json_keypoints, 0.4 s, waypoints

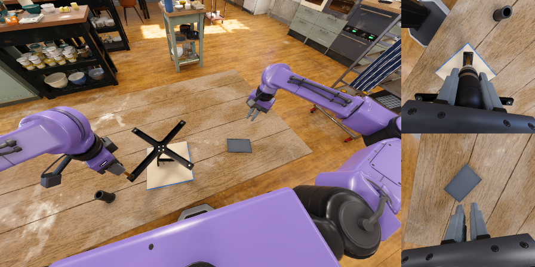R 458 -361 266, 2 8 -100, 80 59 7, 13. L 340 204 325, 1 0 -100, 82 57 1, 34. Base. Camera 118 -19 744, 54 -15 -83, -27 -96 0
{"right": {"points": [455.4, -370.5, 385.4, 444.9, -370.5, 264.8, 471.2, -351.0, 266.9]}, "left": {"points": [338.3, 204.5, 444.6, 362.0, 220.0, 324.8, 317.5, 189.0, 324.3]}, "base": [0.0, 0.0, 0.000]}

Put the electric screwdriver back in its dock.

{"right": {"points": [460.7, -380.7, 401.6, 448.6, -390.6, 281.5, 473.7, -369.6, 281.7]}, "left": {"points": [338.7, 205.0, 441.5, 348.2, 210.3, 321.6, 331.7, 198.8, 321.4]}}
